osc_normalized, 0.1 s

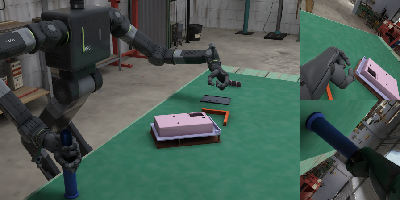R 415 -585 141, 70 -71 -9, 69 71 -17, 0, tips 17 50 122, 24 58 125, 6 50 124, -10 38 74, -22 36 72. L 565 251 155, -10 -88 -47, -99 5 12, 2, tips 17 -34 106, 18 -60 108, 7 -43 74, -10 -40 66, -21 -39 60. Base. Camera 1086 -1271 719, -46 81 -37, 87 49 -1

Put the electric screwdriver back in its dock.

[-0.005, 0.000, -0.007, 0.000, 0.000, 0.000, 0.99, 0.000, 0.000, 0.000, 0.000, 0.000, 0.000, 0.000, 0.000, 0.000, 0.000, 0.000, 0.000, 0.000, 0.000, 0.000, 0.000, 0.000, 0.000, 0.000, 0.000, 0.000, 0.95, 0.000, 0.000, 0.000, 0.000, 0.000, 0.000, 0.000, 0.000, 0.000, 0.000, 0.000, 0.000, 0.000, 0.000, 0.000, 0.000, 0.000, 0.000]
